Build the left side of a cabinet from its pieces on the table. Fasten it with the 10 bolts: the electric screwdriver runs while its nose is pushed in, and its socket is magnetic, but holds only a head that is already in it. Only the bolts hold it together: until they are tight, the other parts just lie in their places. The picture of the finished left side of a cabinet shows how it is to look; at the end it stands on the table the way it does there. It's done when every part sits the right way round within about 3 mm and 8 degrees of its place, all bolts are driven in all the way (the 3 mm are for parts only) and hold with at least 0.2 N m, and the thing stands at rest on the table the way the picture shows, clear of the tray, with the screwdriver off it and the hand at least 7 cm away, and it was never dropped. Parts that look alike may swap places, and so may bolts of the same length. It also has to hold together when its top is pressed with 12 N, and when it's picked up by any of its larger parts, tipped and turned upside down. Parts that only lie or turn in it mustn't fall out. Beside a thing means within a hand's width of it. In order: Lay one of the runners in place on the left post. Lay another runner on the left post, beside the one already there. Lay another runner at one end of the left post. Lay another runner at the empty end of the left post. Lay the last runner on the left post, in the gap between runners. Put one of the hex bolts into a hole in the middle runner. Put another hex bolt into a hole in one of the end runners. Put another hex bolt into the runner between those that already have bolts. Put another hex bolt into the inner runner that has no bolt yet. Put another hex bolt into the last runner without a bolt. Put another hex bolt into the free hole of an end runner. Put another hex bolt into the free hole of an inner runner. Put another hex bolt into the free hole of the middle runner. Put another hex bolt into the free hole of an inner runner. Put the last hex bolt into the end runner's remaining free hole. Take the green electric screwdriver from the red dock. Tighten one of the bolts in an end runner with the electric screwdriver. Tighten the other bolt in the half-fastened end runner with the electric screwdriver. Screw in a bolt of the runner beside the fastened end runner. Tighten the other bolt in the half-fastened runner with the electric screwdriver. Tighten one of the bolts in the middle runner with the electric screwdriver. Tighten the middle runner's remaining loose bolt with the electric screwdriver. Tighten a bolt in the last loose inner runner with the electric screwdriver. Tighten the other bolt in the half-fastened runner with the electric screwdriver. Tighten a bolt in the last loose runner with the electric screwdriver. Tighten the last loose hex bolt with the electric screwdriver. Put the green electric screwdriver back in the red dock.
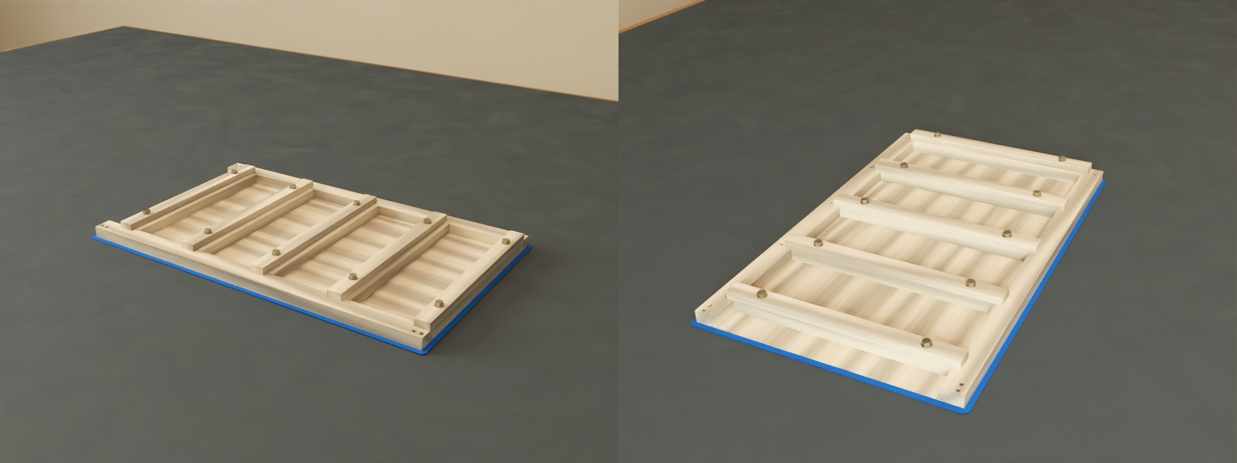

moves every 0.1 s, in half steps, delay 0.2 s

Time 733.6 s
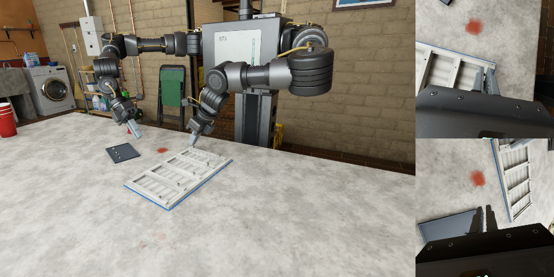C523 R432580444548581467553443437007e393499525 L482587443458586528556500583006e562517391

R477510494548582488500
R479508493547582490500
R477508494544582493500
R476508493542582494500
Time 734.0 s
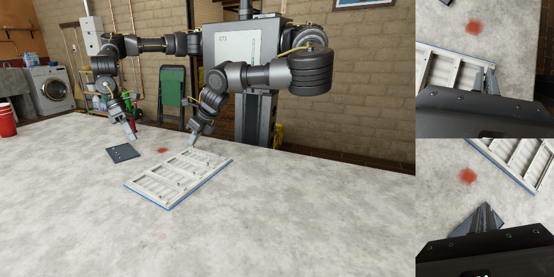C523 R428582443539588473504469405007e395498520 L482587443458586528556500583006e562517391

R476508493540586494500
R479508493538588496500e513500470
R479508493535588498500
R476508493534588500500
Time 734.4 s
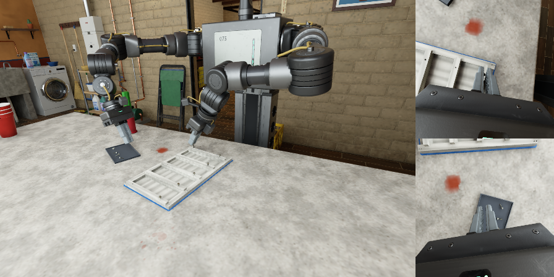C523 R423583442530593480448498414007e397500514 L482587443458586528556500583006e562517391

R477504492530590501500
R479508493528592503500 L501502501
R476508493525590503500e518502467
R476508493524590504500e521488465
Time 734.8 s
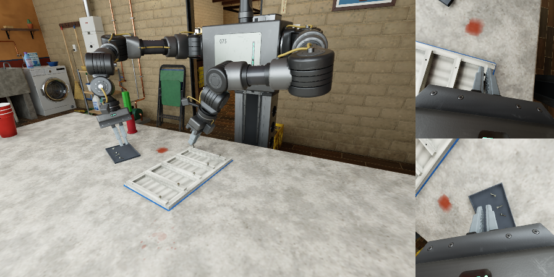C523 R418585440520597486409514462007e400501508 L482586443458586528556500583006e562518390

R477508494521592507500e521482465
R479508493520592508500e522488466 Le499506499
R477506492516590510500
R477508494514586511500e521498470
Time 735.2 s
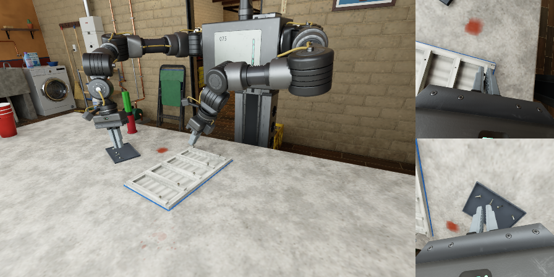C523 R414587439511599493404512526007e404500502 L482587443458586528556500583006e562517391

R482502496510570510500
R487502499507550507500e513494482
R494498497501528504500
R497500500
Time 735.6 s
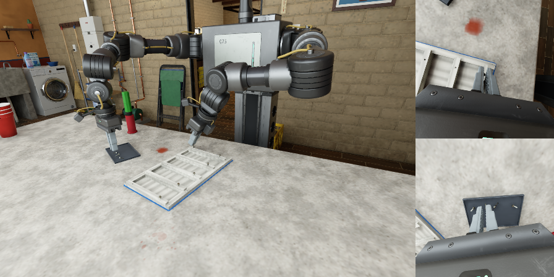C523 R409588437502600499434502575007e408499496 L482587443458586528556500583006e562519390

hold
hold
hold
hold
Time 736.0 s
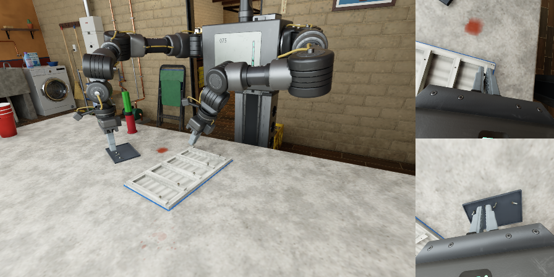C523 R408588437500600500444500583007e408498495 L482587443458586528556500583006e562518390

hold
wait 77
R500504500500498500500 L500502500497500500500
R503512500500492500500 L501508499
R503522500501488499500 L503510497497500500500
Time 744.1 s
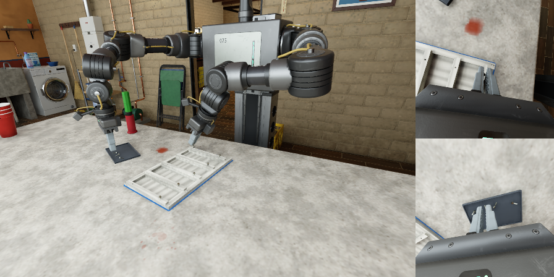C523 R408588437500600500444500583007e408498495 L482587443458586528556500583006e562518390

R501532499501484499500 L503510497
R501534499500486500500 L501506499499500501500
R501526499 L499504501
R500516500 L499502504
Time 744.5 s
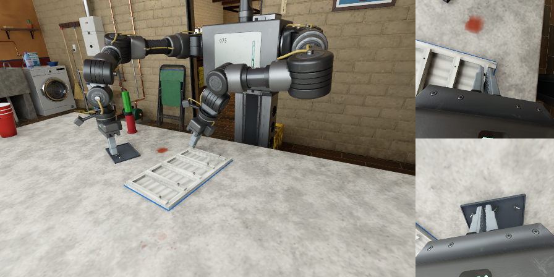C523 R409593437500600500437500577007e409501494 L482589443458587527556501583006e562519391

hold
R500504500 L499502504
hold
L499502499
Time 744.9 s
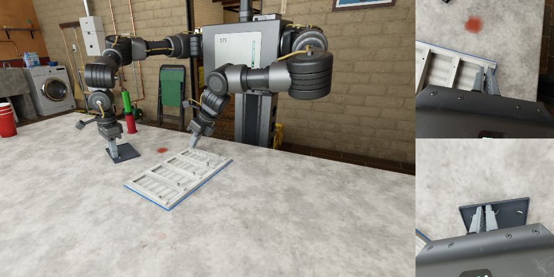C523 R409595437500600500435500576007e409503493 L482589443458587527556502583006e562519391

L500504500
R500504500500500500492
L500502500
hold
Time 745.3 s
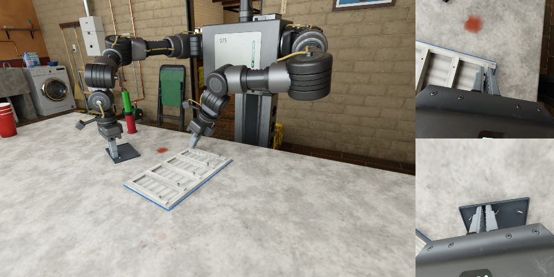C523 R409595437500600500435500576007e409503493 L482589444458587527556502583006e562520391

hold
hold
hold
hold
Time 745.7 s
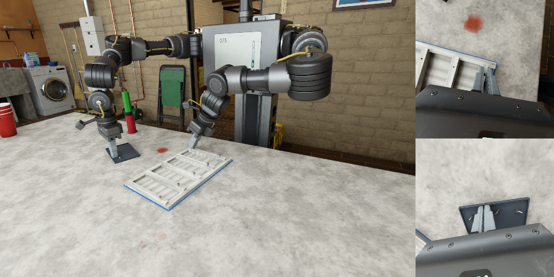C523 R409595437500600500435500576002e409503493 L482590444458587527556502583006e562520391

hold
hold
hold
hold
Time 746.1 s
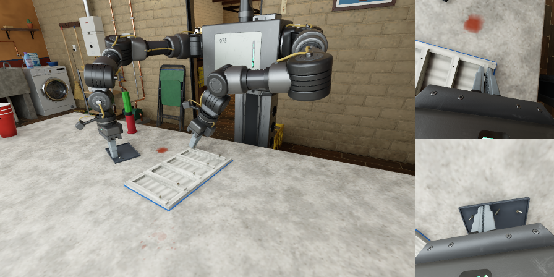C523 R409595437500600500435500576002e409503493 L482590444458587527556502583006e562520391

hold
hold
hold
hold
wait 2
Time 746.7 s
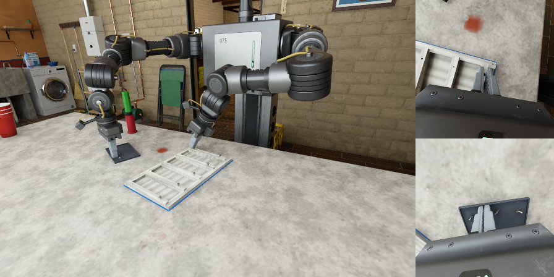C523 R409595437500600500435500576002e409503493 L482590444458587527556502583006e562520391

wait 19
L500502500
L500506500
L500508500500500500515
L500504500500500500505
hold
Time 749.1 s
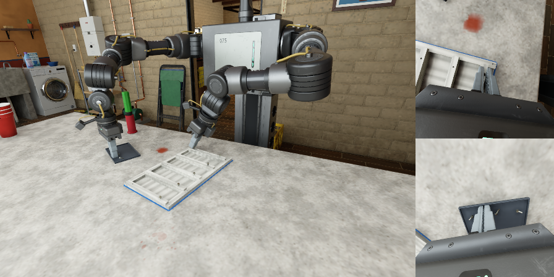C523 R409595437500600500435500576002e409503493 L482590444458587527556502583006e562520391

hold
R500502500500498500500
R501494501
R504484501500492500500 L500498500
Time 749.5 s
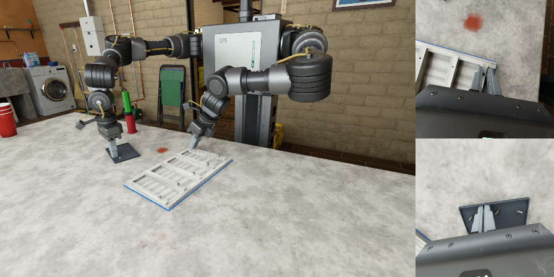C523 R409595437500600500435500576002e409503493 L482591444458587527556502583011e562521391

R507472501497476497500 L501490499
R513470501494456494500 L496476499501500501500
R518478504490434490500 L482460496506500508500
R523488506489418489500e483478526 L459450496511500517500
